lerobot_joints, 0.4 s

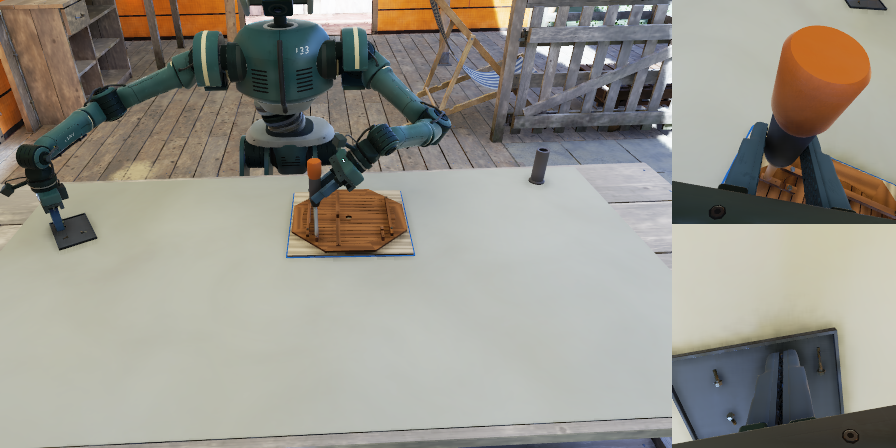R joints 26 70 -24 64 -108 85 -141, 396 -624 15, 0 0 -100, -83 -56 0, 2. L joints 52 41 -48 95 -82 65 -43, 512 86 154, 14 -79 -60, -98 -17 1, 29. Torso joints 332. Base. Camera 1610 95 793, -83 3 -55, 5 100 -1
{"right_j1.pos": 26.2, "right_j2.pos": 70.0, "right_j3.pos": -24.0, "right_j4.pos": 63.8, "right_j5.pos": -107.8, "right_j6.pos": 85.2, "right_j7.pos": -141.0, "right_grip.pos": 2, "left_j1.pos": 51.7, "left_j2.pos": 41.3, "left_j3.pos": -47.8, "left_j4.pos": 95.3, "left_j5.pos": -82.4, "left_j6.pos": 64.7, "left_j7.pos": -43.4, "left_grip.pos": 26, "t1.pos": 332.3, "forward.pos": 0.0, "left.pos": 0.0, "turn_left.pos": 0.0}

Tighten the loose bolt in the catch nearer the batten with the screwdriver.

{"right_j1.pos": 26.5, "right_j2.pos": 69.8, "right_j3.pos": -24.0, "right_j4.pos": 63.6, "right_j5.pos": -108.0, "right_j6.pos": 85.4, "right_j7.pos": -141.0, "right_grip.pos": 0, "left_j1.pos": 51.5, "left_j2.pos": 40.8, "left_j3.pos": -48.2, "left_j4.pos": 94.7, "left_j5.pos": -83.0, "left_j6.pos": 64.4, "left_j7.pos": -43.9, "left_grip.pos": 0, "t1.pos": 332.0, "forward.pos": 0.0, "left.pos": 0.0, "turn_left.pos": 0.0}
